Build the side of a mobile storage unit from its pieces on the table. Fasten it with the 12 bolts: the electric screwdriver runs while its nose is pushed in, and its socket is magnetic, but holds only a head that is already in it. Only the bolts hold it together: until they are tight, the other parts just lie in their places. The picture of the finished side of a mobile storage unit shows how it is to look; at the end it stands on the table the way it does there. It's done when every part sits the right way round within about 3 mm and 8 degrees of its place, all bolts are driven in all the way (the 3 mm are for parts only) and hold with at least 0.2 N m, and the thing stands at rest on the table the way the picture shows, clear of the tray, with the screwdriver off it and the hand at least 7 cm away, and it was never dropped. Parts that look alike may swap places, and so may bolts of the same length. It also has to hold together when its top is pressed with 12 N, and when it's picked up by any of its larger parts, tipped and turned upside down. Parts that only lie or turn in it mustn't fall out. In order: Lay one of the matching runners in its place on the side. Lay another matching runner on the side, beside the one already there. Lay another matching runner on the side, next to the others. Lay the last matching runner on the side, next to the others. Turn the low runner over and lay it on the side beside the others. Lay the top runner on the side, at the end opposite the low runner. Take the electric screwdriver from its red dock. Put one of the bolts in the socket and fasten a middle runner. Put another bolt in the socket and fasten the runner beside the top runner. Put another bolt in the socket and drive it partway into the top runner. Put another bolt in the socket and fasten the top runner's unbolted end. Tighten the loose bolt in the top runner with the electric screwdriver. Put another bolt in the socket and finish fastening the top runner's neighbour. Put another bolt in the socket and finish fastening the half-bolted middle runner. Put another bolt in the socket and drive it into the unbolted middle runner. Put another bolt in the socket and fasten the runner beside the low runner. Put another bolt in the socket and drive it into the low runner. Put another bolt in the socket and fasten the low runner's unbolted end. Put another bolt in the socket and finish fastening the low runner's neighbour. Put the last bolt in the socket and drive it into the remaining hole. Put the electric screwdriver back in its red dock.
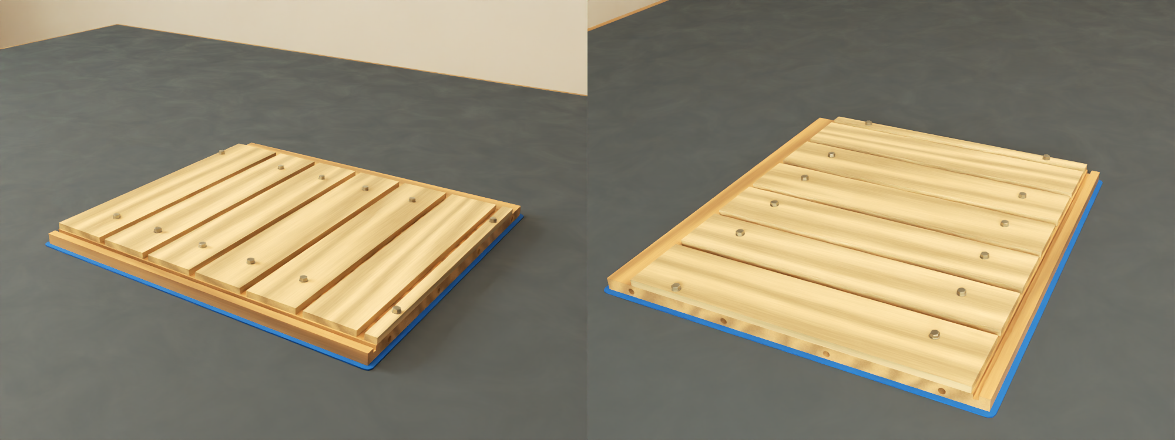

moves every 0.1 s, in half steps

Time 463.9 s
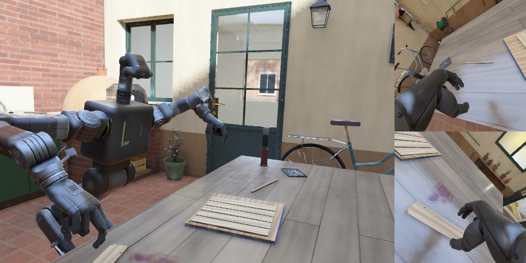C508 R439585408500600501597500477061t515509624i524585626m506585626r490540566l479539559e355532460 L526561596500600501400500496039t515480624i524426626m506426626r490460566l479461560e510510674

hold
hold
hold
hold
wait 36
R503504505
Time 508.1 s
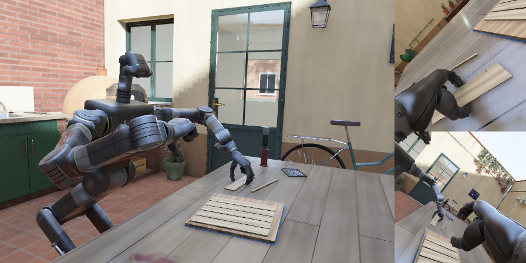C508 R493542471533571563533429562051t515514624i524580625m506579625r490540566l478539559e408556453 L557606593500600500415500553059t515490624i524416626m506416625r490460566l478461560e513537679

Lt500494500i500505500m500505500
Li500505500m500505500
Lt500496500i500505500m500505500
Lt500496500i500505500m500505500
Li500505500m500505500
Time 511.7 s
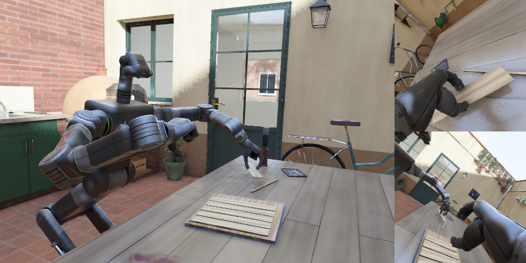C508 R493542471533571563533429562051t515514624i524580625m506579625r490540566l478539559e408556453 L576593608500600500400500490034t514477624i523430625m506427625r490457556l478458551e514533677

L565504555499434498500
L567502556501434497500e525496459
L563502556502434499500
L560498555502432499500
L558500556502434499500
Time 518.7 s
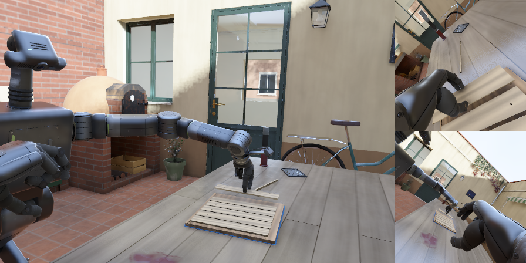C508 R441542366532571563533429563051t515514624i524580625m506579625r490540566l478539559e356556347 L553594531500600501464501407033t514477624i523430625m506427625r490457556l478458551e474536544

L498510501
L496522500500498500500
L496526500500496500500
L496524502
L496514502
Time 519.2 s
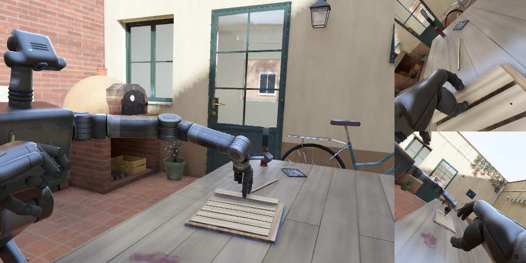C508 R441542366532571563533429563051t515514624i524580625m506579625r490540566l478539559e356556347 L553600531500600501466501406033t514477624i523430625m506427625r490457556l478458551e474538543

hold
L497498499
hold
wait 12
L498498501
L498500501
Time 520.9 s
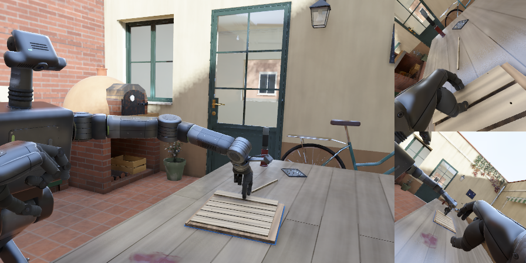C508 R441542366532571563533429563051t515514624i524580625m506579625r490540566l478539559e356556347 L553601531500600501466501406033t514477624i523430625m506427625r490457556l478458551e474539543

L498502501
L498504501
L498504501
L497502499
L497502499
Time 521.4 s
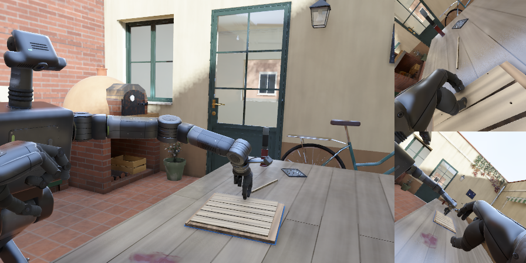C508 R441542366532571563533429563051t515514624i524580625m506579625r490540566l478539559e356556347 L552602531500600501466501406016t516465622i523435624m506434623r490457556l478458551e474539543

L498502501t501491498i500506499m500506499
L498504501t499511503i501496501m500496502r500503510l501504507
L498498501
Li501492502m500495502
Lt499507501l500500503
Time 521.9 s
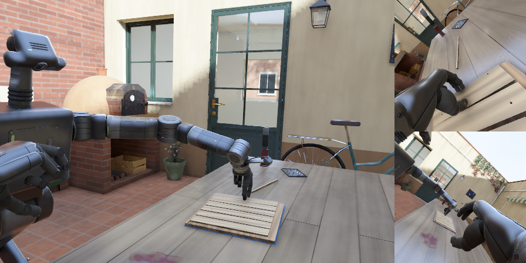C508 R441542366532571563533429563051t515514624i524580625m506579625r490540566l478539559e357556347 L553602531500600501466501406026t515472624i524431626m506432625r490460566l479462558e474540542

Lt499505501i500499500l500499502
Lt499506501i500501499
Lt499507501i500500499m500499500
Lt500513501i500494500m500493500
Lt500516500i500492500m500491500
Lt500516500
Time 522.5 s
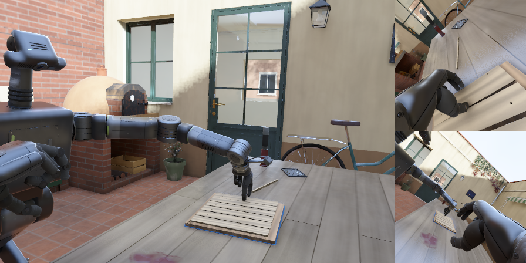C508 R441542366532571563533429563051t515514624i524580625m506579625r490540566l478539559e357556347 L553602531500600501466501406037t515479624i524427625m506427625r490460566l479461560e474540543

Lt500507500i500497500
Lt500506500
hold
hold
hold
hold
hold
Lt500505501
hold
hold
hold
hold
hold
Lt500506500
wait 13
Lt499506501
hold
hold
hold
hold
hold
Lt500506500
hold
hold
Lt500507499
hold
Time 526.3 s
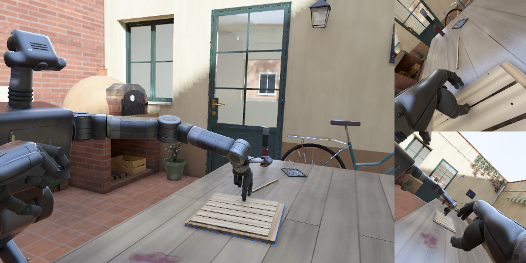C508 R441542366532571563533429563051t515514624i524580625m506579625r490540566l478539559e357556347 L553602531500600501466501406046t515484624i524423625m506422625r490460566l479461560e474540543

hold
hold
hold
hold
Lt499506501
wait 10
Lt500506501
hold
hold
hold
Lt499506500
hold
hold
hold
hold
Lt500506499
hold
hold
hold
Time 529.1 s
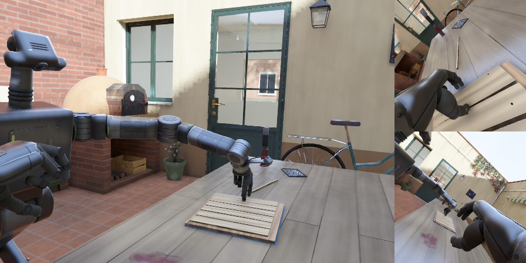C508 R441542366532571563533429563051t515514624i524580625m506579625r490540566l478539559e357556347 L553603531500600501466501406047t515484624i524423625m506422625r490460566l479461560e474540543

hold
hold
Lt500506501
hold
hold
hold
Lt499506501
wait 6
Lt499506500
hold
hold
hold
hold
Lt500506499
hold
hold
L492492493t500511500i500496500m500496500
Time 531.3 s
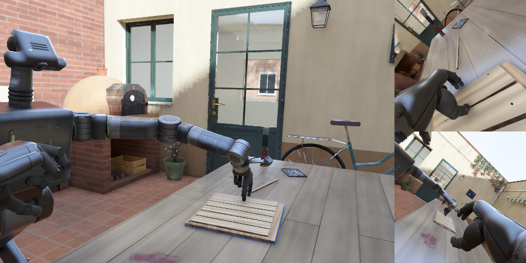C508 R441542366532571563533429563051t515514624i524580625m506579625r490540566l478539559e357556347 L553603531500600501466501406047t515484624i524423625m506422625r490460566l479461560e474540543

L481476485
L467470474t500504500
L447478459t500496500
L432490446500502500500
L427496442e496492515
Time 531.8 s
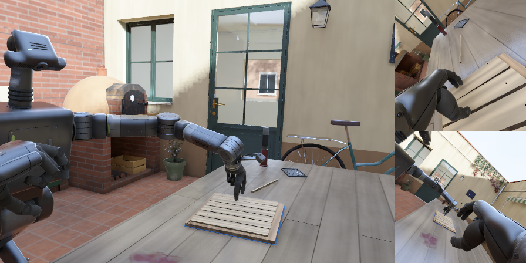C508 R441542366532571563533429563051t515514624i524580625m506579625r490540566l478539559e356556347 L544598524501600501466501406057t515491624i524419625m506418625r490460566l479461560e473537548

L424498439498502501500
L422498440
L420496436498502501500
L418498436e504498485
L431498445
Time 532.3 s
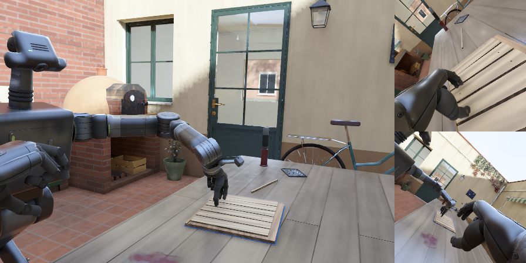C508 R441542366532571563533429563051t515514624i524580625m506579625r490540566l478539559e357556347 L525598508501600500464501407055t515489624i524419625m506418625r490460566l479461560e473536549

L464496471
L489500492
hold
hold
hold
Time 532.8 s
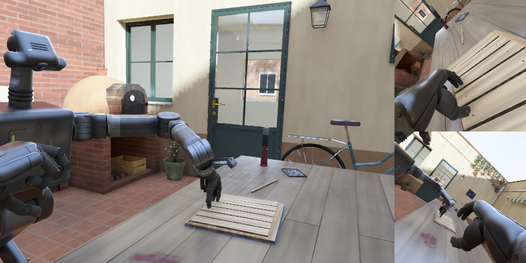C508 R441542366532571563533429563051t515514624i524580625m506579625r490540566l478539559e357556347 L518598502501600500464500407055t515489624i524419625m506418625r490460566l479461560e473536547

hold
B501501500
B504508500
B509521500
B514535500
B518545500
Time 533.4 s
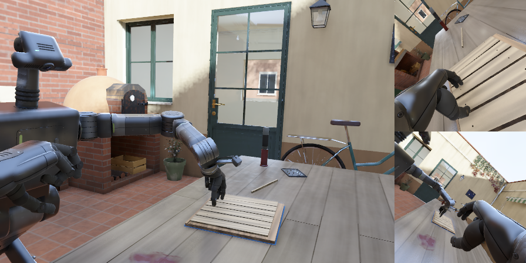C508 R447543371533570563532429562051t515514624i524580625m506579625r490540566l478539559e364556353 L524597507501600501464501407055t515489624i524419625m506418625r490460566l479461560e480536553

B521551500
B522553500
L496494497500502500500 B521551500
B519545500
L496496500 B515534500
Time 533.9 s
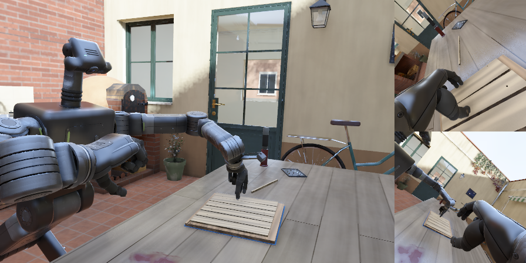C508 R471542391532571563533429563051t515514624i524580625m506579625r490540566l478539559e386556372 L548598527500600500463500407055t515489624i524419625m506418625r490460566l479461560e503536572

B509521500
B503508500
hold
hold
hold
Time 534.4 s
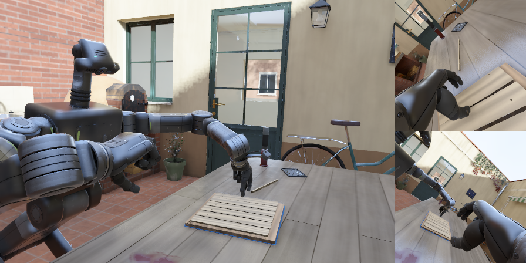C508 R474542394533570563532429562051t515514624i524580625m506579625r490540566l478539559e390556376 L551597530501600500463500407055t515489624i524419625m506418625r490460566l479461560e507536576

hold
hold
hold
hold
hold
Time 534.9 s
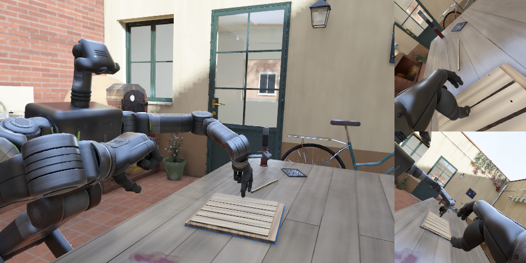C508 R475542395532571563533429563051t515514624i524580625m506579625r490540566l478539559e391556376 L552598531500600500463500407055t515489624i524419625m506418625r490460566l479461560e507536576

hold
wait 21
L500498500t500496500i500503500m500503500
L510500497t500495500i500505500m500505500
L519500493t500499500i500501500m500501500
L522500491t501489499i499505500m500505499r500500499l500500499
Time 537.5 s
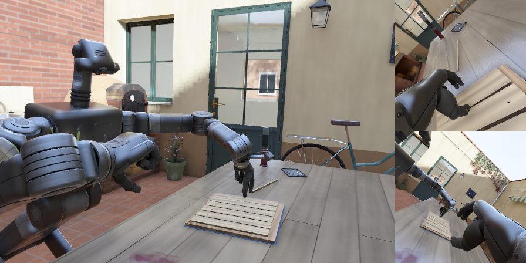C508 R475542394532571563533429563051t515514624i524580625m506579625r490540566l478539559e391556376 L554598530500600500463500407048t515485624i524422625m506422625r490460566l479461560e508536574

L522500491t501478497i499510499m500510498r500500497l500500497
L521500492500498500500t502471494i499515498m500514497l501500497
L519500493t499507501i501497500m500498501r500500501l500500501
L521502492i501492501l500500502
L523502493
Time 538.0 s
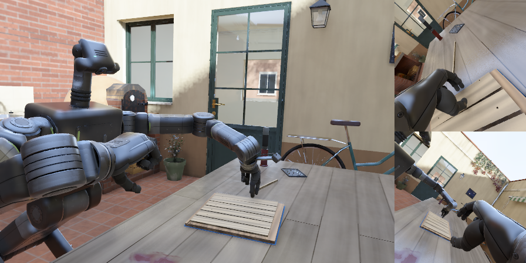C508 R475542394532571563533429563051t515514624i524580625m506579625r490540566l478539559e391556376 L559599527500600500464500407026t516470623i523429625m506429624r490460565l479461558e509537569

L524502495l500500501
L523502493
L523502493
L524500490499498498500
L523502493
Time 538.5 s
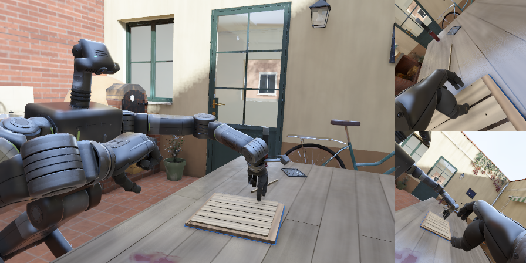C508 R475542394532571563533429563051t515514624i524580625m506579625r490540566l478539559e391556376 L567600525500600500465500406044t515483624i524424625m506424625r490460566l479461560e510538563

L521502492
L522502494
L521500492
L522500494
L522500494
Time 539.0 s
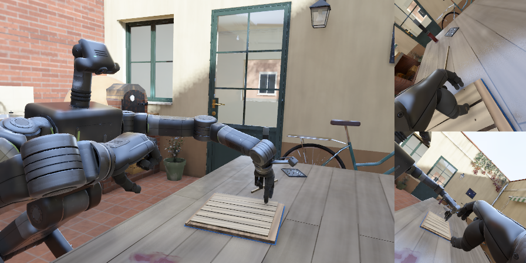C508 R475542394532571563533429563051t515514624i524580625m506579625r490540566l478539559e391556376 L573601523500600500465500406044t515483624i524424625m506424625r490460566l479461560e510540556

L523502493500498500500
L521502492
L512500497
hold
hold
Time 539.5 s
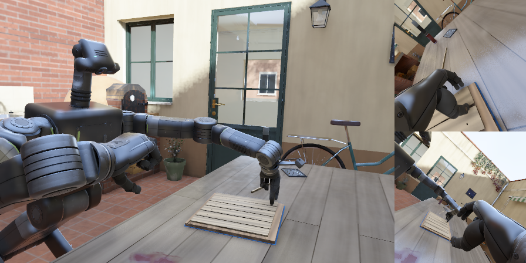C508 R475543394532571563533429563051t515514624i524580625m506579625r490540566l478539559e391556376 L577601521500600500466500406044t515483624i524424625m506424625r490460566l479461560e510541550

hold
hold
L500500500
L500502500
L500504500
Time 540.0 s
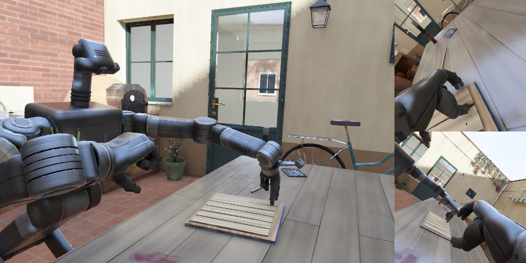C508 R475543394532571563533429563051t515514624i524580625m506579625r490540566l478539559e391556376 L577602521500600500466500406044t515483624i524424625m506424625r490460566l479461560e510541550

L500504500
L500506500
L499498503
hold
L499498503t501500500
